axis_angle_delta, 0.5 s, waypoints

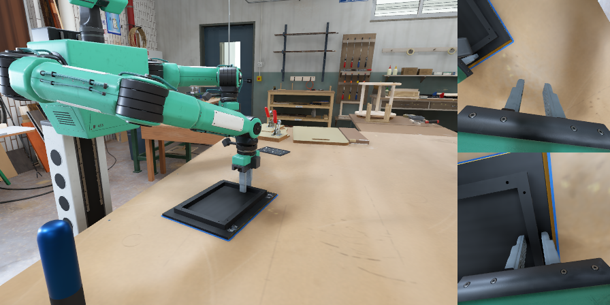R 581 114 21, 0 0 -100, 10 99 0, 27. L 448 250 172, 0 0 -100, -70 71 0, 32. Base. Camera 913 -687 391, -43 86 -28, 90 44 0

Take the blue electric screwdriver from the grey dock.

right position: 0.0 0.1 3.4; rotation: -0.43 -0.88 0.18 0.3; gripper: 3.6
left position: 0.0 0.0 0.0; rotation: -0.26 0.96 -0.09 0.1
base: 0.0 0.0 0.0
